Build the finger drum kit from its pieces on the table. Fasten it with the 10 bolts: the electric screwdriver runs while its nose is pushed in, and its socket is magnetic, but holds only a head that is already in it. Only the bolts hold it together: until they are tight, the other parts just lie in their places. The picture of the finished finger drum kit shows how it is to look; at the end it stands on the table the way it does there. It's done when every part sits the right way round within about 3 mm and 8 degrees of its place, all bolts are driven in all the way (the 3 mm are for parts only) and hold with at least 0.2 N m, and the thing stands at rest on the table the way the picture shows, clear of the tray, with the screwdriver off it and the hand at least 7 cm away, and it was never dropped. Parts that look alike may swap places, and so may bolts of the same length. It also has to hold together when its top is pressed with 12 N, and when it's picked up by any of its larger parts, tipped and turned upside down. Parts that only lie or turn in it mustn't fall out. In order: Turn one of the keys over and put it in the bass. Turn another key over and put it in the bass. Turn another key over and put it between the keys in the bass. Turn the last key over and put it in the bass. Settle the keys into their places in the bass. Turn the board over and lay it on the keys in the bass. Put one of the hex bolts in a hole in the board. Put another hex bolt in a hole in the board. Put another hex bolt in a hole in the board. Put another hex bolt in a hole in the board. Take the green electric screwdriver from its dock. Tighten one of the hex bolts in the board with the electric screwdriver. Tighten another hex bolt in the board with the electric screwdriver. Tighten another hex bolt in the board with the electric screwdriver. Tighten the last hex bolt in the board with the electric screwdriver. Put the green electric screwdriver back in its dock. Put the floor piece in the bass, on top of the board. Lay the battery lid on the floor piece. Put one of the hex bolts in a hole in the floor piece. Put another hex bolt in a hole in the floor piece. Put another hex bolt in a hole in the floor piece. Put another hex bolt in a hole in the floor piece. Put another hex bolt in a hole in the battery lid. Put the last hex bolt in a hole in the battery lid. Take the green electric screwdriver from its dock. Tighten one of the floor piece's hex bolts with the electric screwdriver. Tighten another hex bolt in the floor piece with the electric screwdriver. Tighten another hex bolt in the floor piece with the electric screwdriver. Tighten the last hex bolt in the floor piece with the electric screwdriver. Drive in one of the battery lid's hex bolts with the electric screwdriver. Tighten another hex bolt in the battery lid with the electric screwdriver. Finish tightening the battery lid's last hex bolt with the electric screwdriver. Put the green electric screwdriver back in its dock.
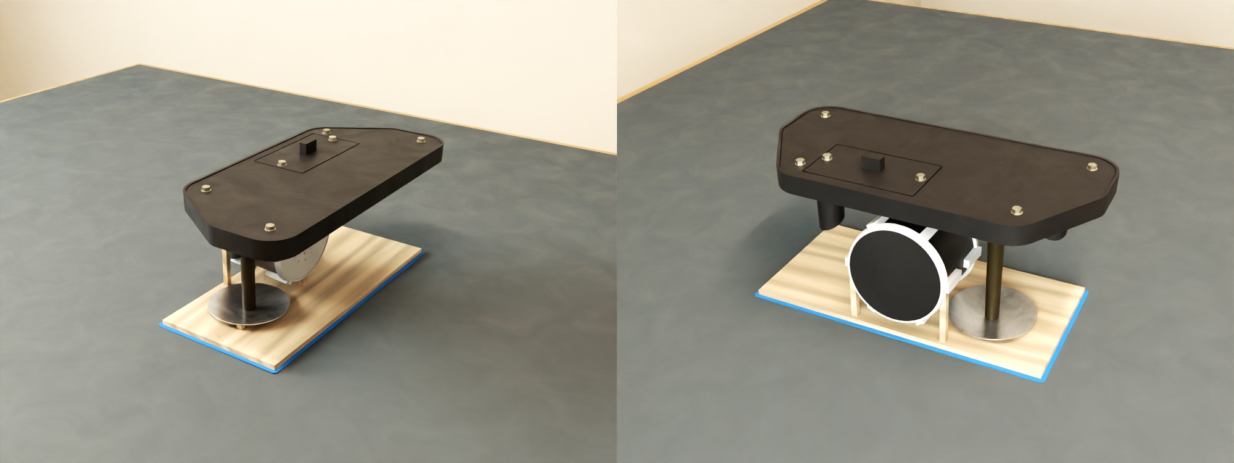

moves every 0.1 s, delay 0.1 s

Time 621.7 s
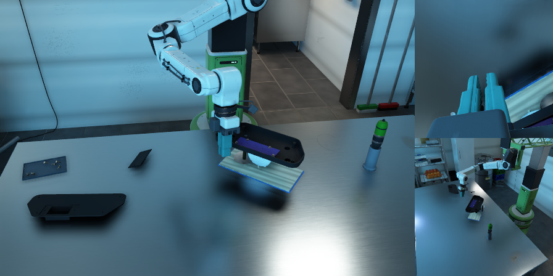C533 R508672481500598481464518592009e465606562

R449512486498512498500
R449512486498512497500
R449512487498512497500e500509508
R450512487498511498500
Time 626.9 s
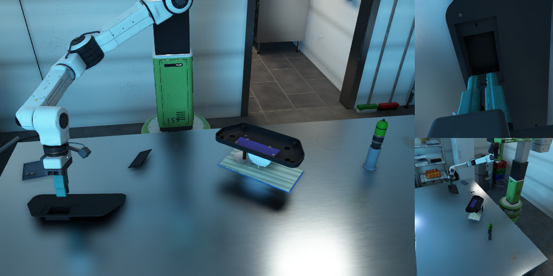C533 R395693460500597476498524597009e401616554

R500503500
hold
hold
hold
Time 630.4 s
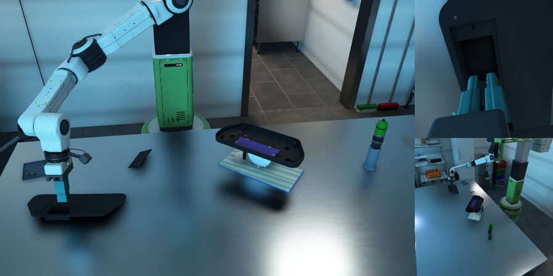C533 R394698459500597476498524597009e404618551

R498515495
R498511497500500500500
R499510498
R500510498
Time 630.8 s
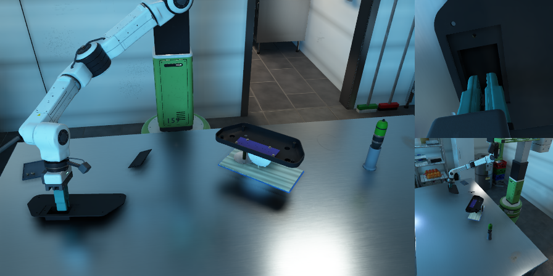C533 R393705457501597476498524597009e407620547

R501509497
R500508498
hold
hold
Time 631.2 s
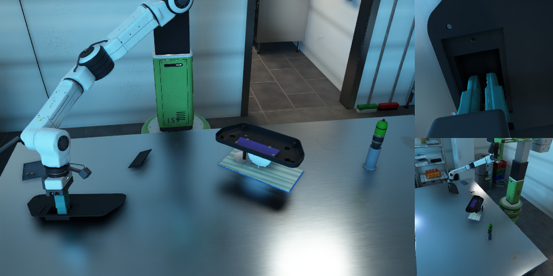C533 R393708456501597476498524597009e410621545

hold
hold
hold
R500500500500500500530
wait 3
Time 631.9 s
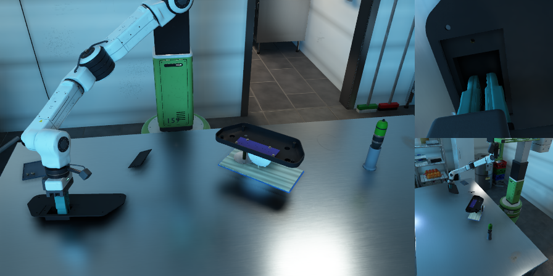C533 R393708456501597476498524597021e410621545

hold
hold
hold
hold
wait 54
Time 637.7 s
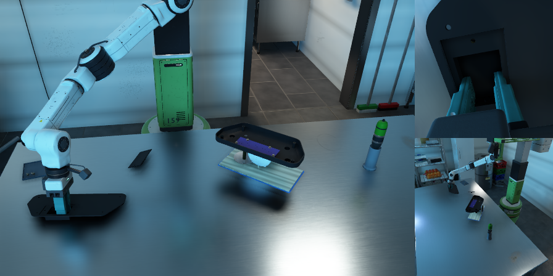C533 R393708456501597476498524597027e410621545

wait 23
R500498500
R500493500
R500486500
R504479501500499500500
R510474502501497500500
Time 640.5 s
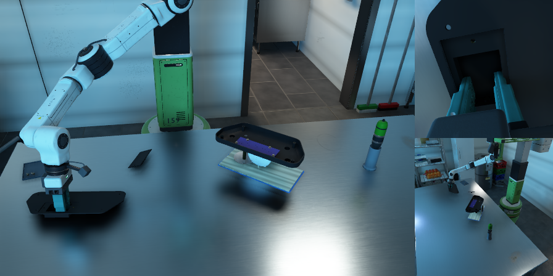C533 R394702456501597476497524597027e407619547

R523475506501493501500
R537479510501488503500
R547482513502484503500
R550481513503483503500
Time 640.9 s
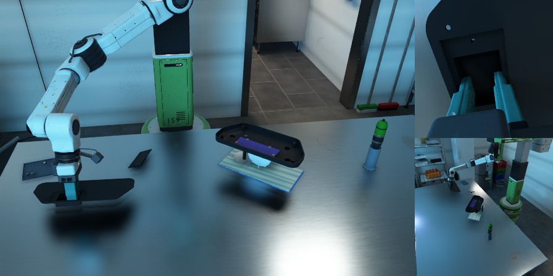C533 R408694460500597478481522596027e401615553

R551482513503482504500e496493502
R552483513502480504500
R552483514502479503500
R552483515503478503500
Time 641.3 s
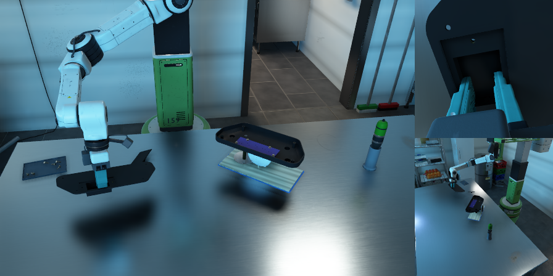C533 R432686467501598481451517586027e399612553

R552483515503478504500
R552484515503477504500
R551484516503477503500e509491482
R552485516503477503500
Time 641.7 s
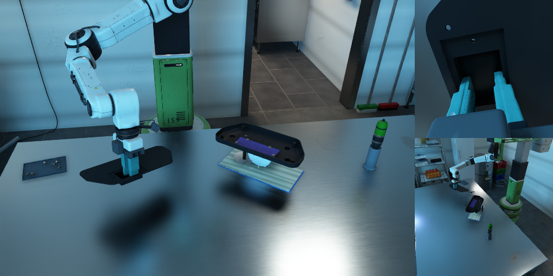C533 R453679473501599485425511565027e401607547

R552486516503476503500
R551487517503476503500
R551487519503476503500e518493476
R551488520503476503500
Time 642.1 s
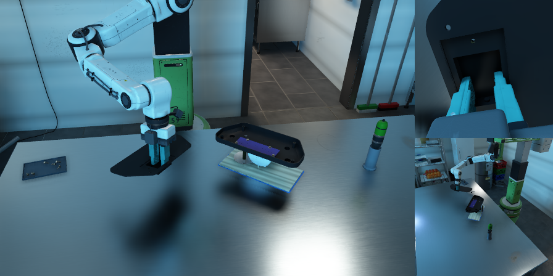C533 R475674481500599489406504535027e408603537

R551489520503475502500
R550489521503475502500
R550490521503475502500e529495475
R550492522503475502500
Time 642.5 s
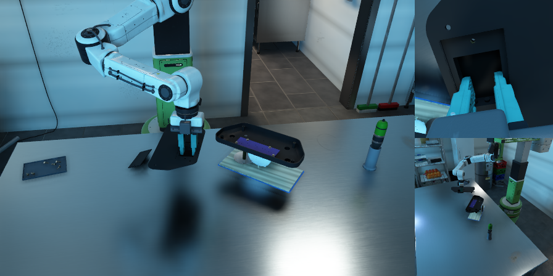C533 R494670488501600492400501503027e419600526

R550493523503475501500
R550494524503475501500
R549495524503476501500e539500479
R548496524503476501500
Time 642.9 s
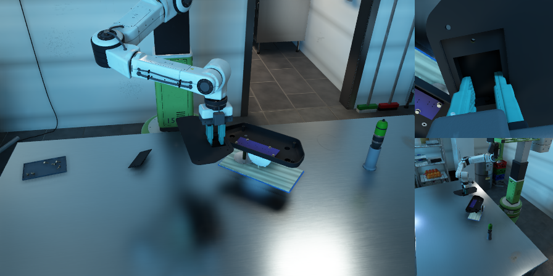C533 R515668498501600497406500467027e434598516

R549499524503476500500
R549502524503477500500
R549505525502478500500
R549505525502478500500e548507492
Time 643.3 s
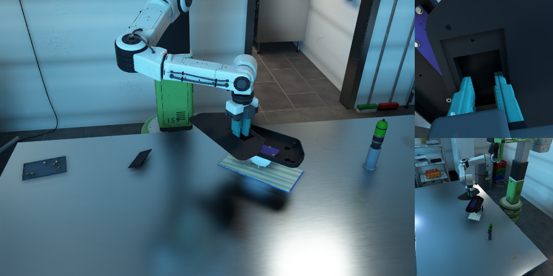C533 R538669510500600501425501434027e454599510

R546504524502480500500
R542505522502483499500
R534506518501486499500
R527506514501490499500
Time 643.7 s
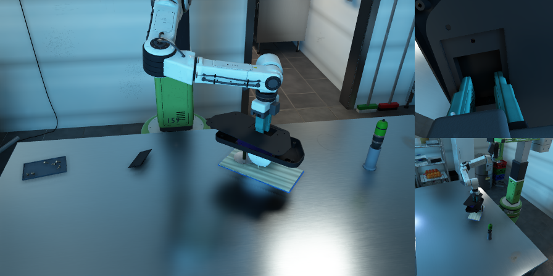C533 R554672518500600504441503419027e472601509

R516508508501495500500
R507510503500498500500
R501507501
R500502500
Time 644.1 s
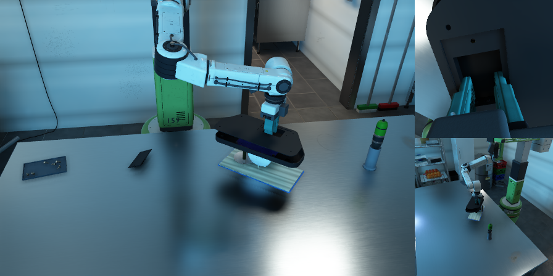C533 R558675520500600504446504416027e477603509

hold
hold
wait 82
R501502500
R501504500
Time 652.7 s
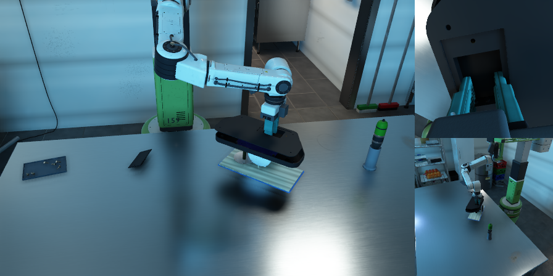C533 R558676520501600504446504416027e477603509

R501505500
R501504500
R501503500
hold
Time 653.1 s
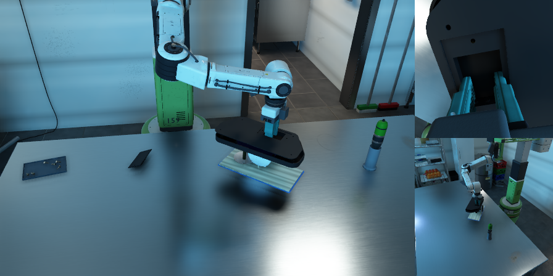C533 R559678520501600504446504416027e477604509

hold
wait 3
R500501500
R500505500
R500507501
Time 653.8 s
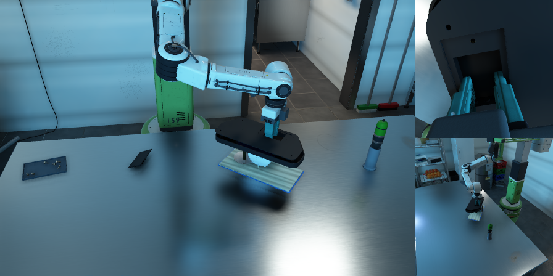C533 R559679520501600504446504416027e477605510

R500506501
R501504500
R502502499
R504500498
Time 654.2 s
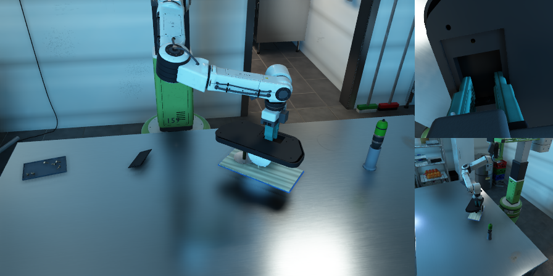C533 R559681520500600504446503416027e478606510

R504500498
R504500497
R503500497
R503500498
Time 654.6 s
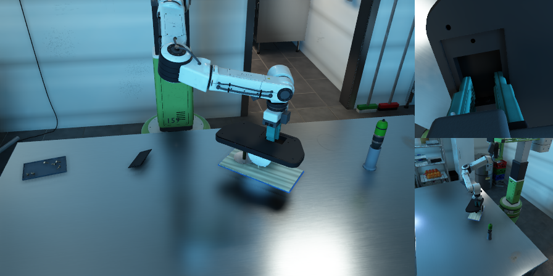C533 R560681519500600504445503416027e479606510

hold
R503501500500500499500
hold
R502501499500499499500
R502501498
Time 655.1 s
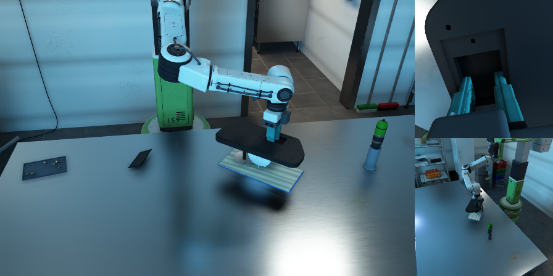C533 R560681519501600503445503417027e479606510

R501501498
R501501497
R500501496
R500502496499499500500
hold
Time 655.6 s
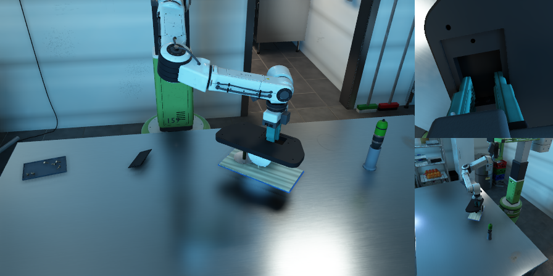C533 R560682518501600502445503416027e479606510

R501502497499500501500
R501503497498500501500
R500503498e502504501
hold
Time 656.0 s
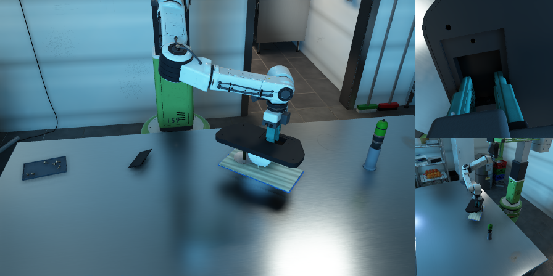C533 R560682518500600500446500416027e480606510

R500501499
R500502500
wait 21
R500502500500500500490
R500502500500500500490
R500502500500500500490
hold
hold
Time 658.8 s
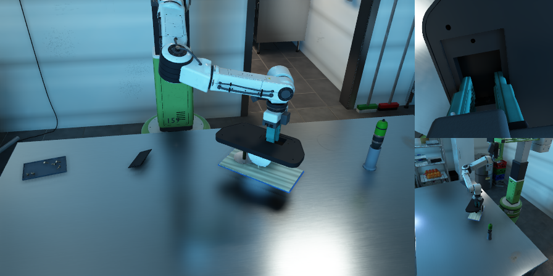C533 R560682518500600500446500416020e480606510

R499501499500500500494
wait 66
R500500500
R499495500
R498488500500501500505
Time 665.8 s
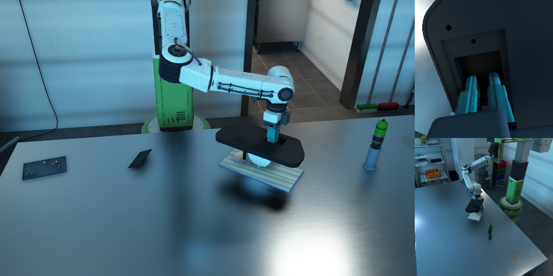C533 R560682518500600500446500416014e479606510

R492479500500502501500
R484475501501504503507
R470476502501508506500
R457480503502512508513
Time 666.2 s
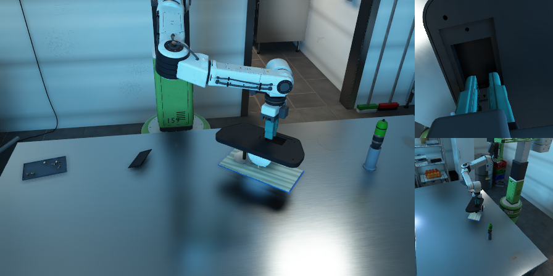C533 R553673519496600501440498420021e474600508

R448483503502516510500e467491499
R443485504501519512507
R442487504500520514500
R441488504500521516506
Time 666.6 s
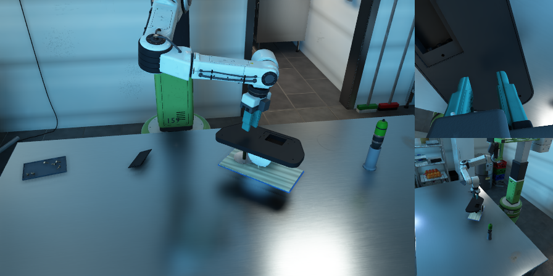C533 R533667520483598505425490435034e460596508

R441491504499522517500e473483502
R441493504497523517500e475478502
R441498504496523518500e479473502
R442504504495522518500e482476503
